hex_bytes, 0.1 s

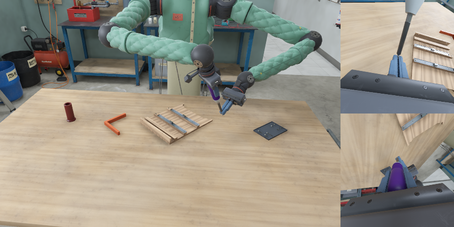R 193 500 993, 34 88 34, -44 -17 88, 33. L 259 644 1058, -60 55 -58, -70 -1 71, 2. Base. Camera 760, 0 53 85, 100 0 0

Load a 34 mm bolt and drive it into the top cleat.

80380581F800800800FFF800800800800800800F91800800800
